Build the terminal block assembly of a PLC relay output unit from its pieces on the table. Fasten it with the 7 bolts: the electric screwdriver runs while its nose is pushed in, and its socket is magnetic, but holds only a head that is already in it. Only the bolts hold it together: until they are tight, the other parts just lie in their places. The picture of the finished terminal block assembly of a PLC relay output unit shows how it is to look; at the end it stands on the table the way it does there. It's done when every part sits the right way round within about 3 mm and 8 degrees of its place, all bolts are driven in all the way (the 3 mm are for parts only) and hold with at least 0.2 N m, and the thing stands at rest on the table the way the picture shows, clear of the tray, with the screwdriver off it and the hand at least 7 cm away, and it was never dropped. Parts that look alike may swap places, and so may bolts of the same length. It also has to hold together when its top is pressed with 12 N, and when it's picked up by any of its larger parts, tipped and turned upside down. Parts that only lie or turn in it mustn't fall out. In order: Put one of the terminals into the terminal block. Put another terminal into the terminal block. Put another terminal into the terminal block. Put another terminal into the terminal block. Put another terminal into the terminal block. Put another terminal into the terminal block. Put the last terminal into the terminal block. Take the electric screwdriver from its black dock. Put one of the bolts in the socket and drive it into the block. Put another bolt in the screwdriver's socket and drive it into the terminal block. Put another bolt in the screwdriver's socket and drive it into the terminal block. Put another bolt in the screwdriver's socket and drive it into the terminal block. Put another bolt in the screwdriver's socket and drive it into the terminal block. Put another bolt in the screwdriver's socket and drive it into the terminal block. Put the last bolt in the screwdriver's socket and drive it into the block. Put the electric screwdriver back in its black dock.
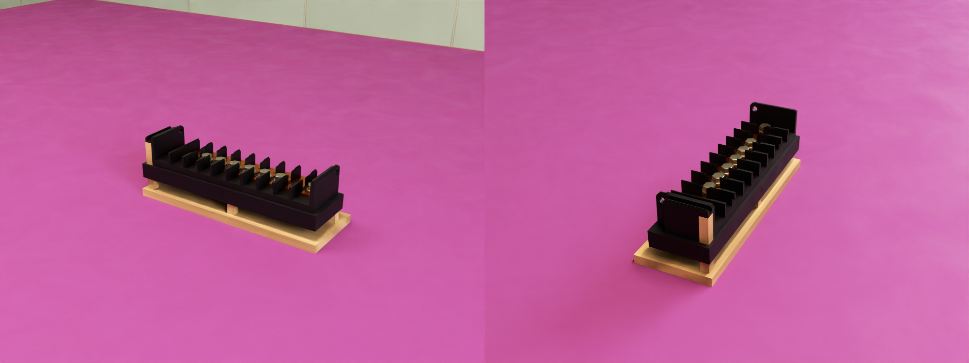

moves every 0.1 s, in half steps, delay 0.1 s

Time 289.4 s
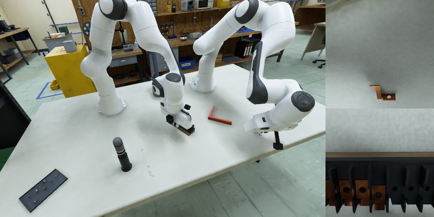C536 R509643405502600501566499425000e454505453 L614642385505591542400504503013e611525461

R510502513502500499500
R511504514
R508502509
R506500506
R508500505
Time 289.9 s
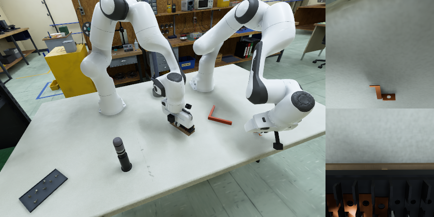C536 R511643407503600502566500425000e455505454 L614642385505591542400504503013e611525461

hold
hold
R495494496
R488488488
R488488488
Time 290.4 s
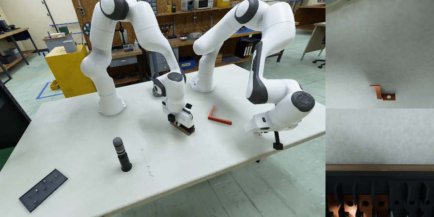C536 R511642406503600502566499425000e454504454 L614642385505591542400504503013e611525461

hold
R497500499
hold
hold
hold
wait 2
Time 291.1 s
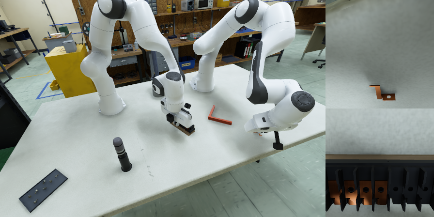C536 R510642406503600502566500425000e453504453 L614642385505591542400504503013e611525461

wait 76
L500496500
L498478501498496497500
L497464502495488489500
L494472501491476475500
L490492506490464464500
L488504507485460460500
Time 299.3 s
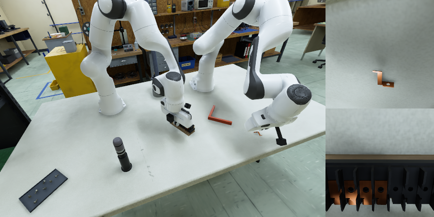C536 R510642406503600502566500425000e453504453 L612637386515591538405524481013e606519463

L490504506482460459500
L488504507480462460500
L487504506479462461500
L488504507475462464500
L488504507474462465500
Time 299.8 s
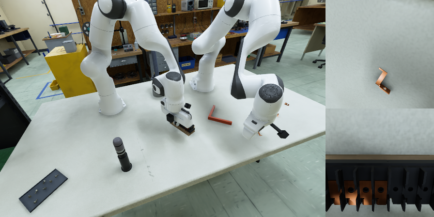C536 R510642406503600502566500425000e453504453 L610638388533589530429545446013e597514463

L490504506472462466500
L487506506470462467500
L488504507467464466500
L488502507466464467500
L488504507465466470500
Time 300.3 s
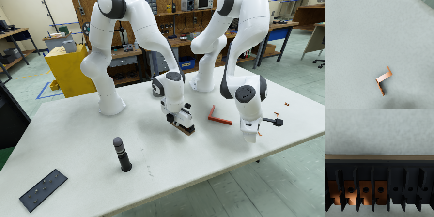C536 R510642406503600502566500425000e453504453 L607639390551583520469540414013e588511462

L488504507463466471500
L487504506461468470500e477498498
L490506506462468472500
L498510508464472475500
L504514507470478481500
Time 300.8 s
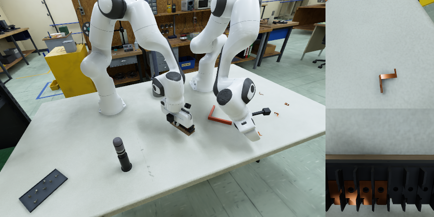C536 R510642406503600502566500425000e453504453 L604641392568573510507506400013e581511461

L514522508482488490500
L519524505
L514516503
L506504501
L500498500500500500500
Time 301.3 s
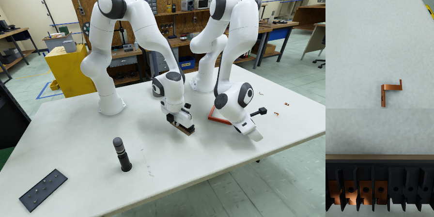C536 R510642406503600502566500425000e453504453 L607645393570571508511501401013e581514459

hold
L500500500
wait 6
L506506499499500498500
L514512496
L517514497497500499500
L512512497
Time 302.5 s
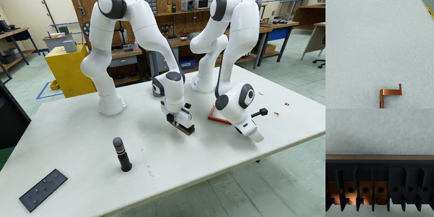C536 R510642406503600502566500425000e453504453 L610647392570571508511500401013e582515458

L507508500
L506504501
hold
L503502501
L502502499500500500487
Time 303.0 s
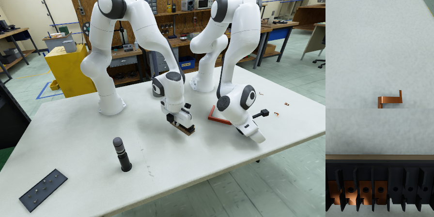C536 R510642406503600502566500425000e453504453 L611648392570571507511500401013e583516458

hold
hold
hold
hold
hold
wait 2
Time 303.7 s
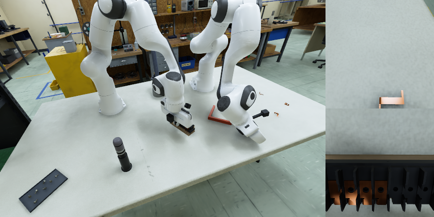C536 R510642406503600502566500425000e453504453 L611648392570571507511500401001e583516457

hold
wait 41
R500494500 L500494500
R500476500 L500474500
R501456497501502497514 L499452498498498501500
R505442490504508488512 L488438496494490506500
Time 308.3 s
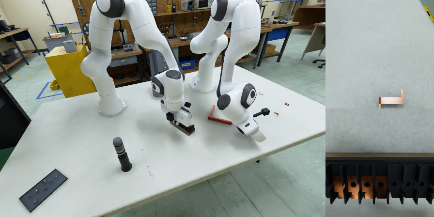C536 R510635405505600502565499424000e450501454 L611641392570571508512499401001e582513460

R508440479508518479500 L475440494488480512500
R512446469513526471500 L458446486481468519500
R514456466517530466500 L447454483475458525500
R516462464519532462500 L441456480473452528500
R518464465520530464500 L441456480473450528500
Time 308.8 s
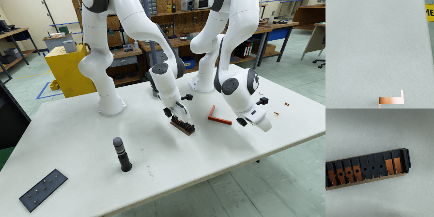C536 R513623397535593510543494410012e439496449 L599628388550585513547485413001e582504469

R516464464523530465500 L438458479476450529500
R515462463526528465500 L439458477476450529500
R515462463528528466500 L441456477476448529500
R516462464530526465500 L440456478478448530500
R514460466530524465500 L439456477478448530500
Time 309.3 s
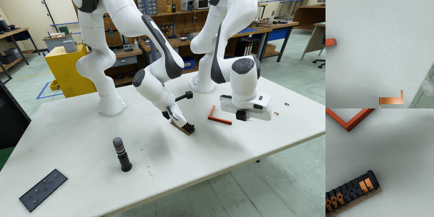C536 R517614389563576517520505402012e434494443 L584617383524597510581486444001e581499475

R513460464533522466500 L439456477481448530500
R515458463536520466500e497504483 L439456477483448529500
R512460462536518466500 L439456477484448531500
R513460464536516466500 L440456478484448531500
R513460464538516467500 L440454478487448532500
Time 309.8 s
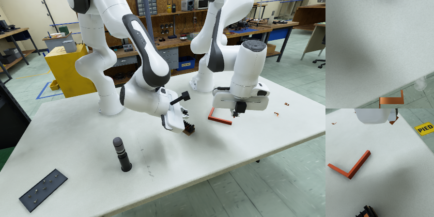C536 R522602378588543522507535406012e433496438 L567604377492600497600508495001e579496481

R514460466541512468500 L439454477489448532500
R513462464539510469500 L440456476489448532500
R515464467538508470500 L441456477492448533500
R520468476534506472500 L440454478492450533500
R533480489525502480500 L441456477494452532500
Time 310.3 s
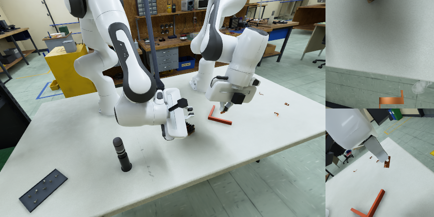C536 R526592369597510523512561422012e435500430 L551592371468593479584538539001e576493486

R542492500514500489500 L447462479497456530500
R543500509506500494500 L462470484498468523500
R530502507 L473478491498480515500
R517502504 L488490496498490508500
hold
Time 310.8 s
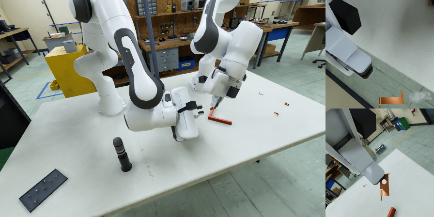C536 R534591370597506524515564424012e439503428 L543586368460587470566550556001e574492487

L500500500
hold
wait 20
R501500502
R512502504
R525504506497498499500
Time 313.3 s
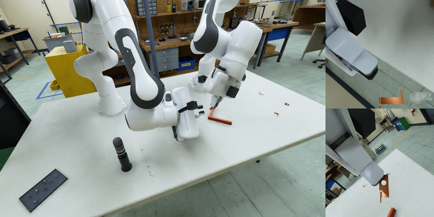C536 R536592371597506524515564424012e439503429 L543586368460586469566550555001e574492488

R526504505
R520502502
R515500502499500498500
R515500502 L500500500
R510500501500500500500
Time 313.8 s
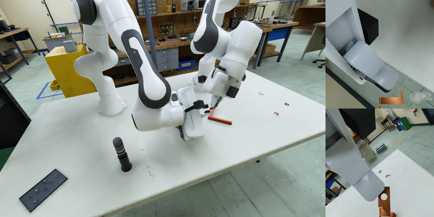C536 R541592372597505525516562424012e442505428 L543586368460586469566550555001e574492487

R508500502
hold
hold
R500500500
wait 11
R500500500500500500488
hold
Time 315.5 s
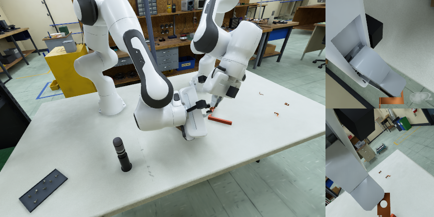C536 R542592372597505525516563424011e442505428 L543586368460586469566550555001e574492487

hold
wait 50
L500500500500500500514
hold
hold
hold
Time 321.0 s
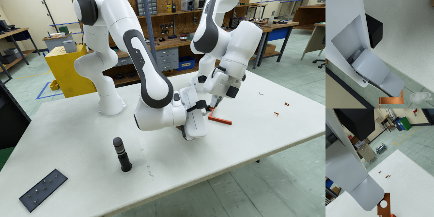C536 R542592372597505525516563424000e442505428 L543586368460586469566550555013e574492487

hold
L502492503
L507480507
L512472509
L512476509
